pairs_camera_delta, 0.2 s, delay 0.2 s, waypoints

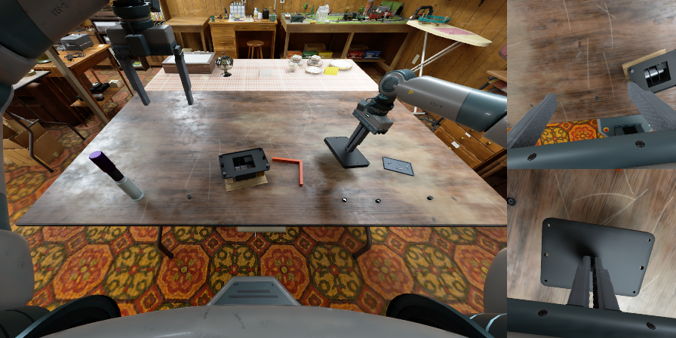R 396 -86 697, -12 66 74, -19 -75 63, 6. L -250 -202 495, 0 64 77, 100 -1 2, 118. Base. Head 0 50. Camera 1330, 0 -64 -77

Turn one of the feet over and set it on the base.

R: position x=-76 y=-7 z=-28 rotation rx=-2.4 ry=+17.1 rz=+16.6 grip=-6 | L: position x=-1 y=+77 z=+33 rotation rx=-0.1 ry=-2.6 rz=-3.0 grip=-25 | base forward=+0 left=-1 turn_left=+0.0 | head pan=+0.0 tilt=+0.1
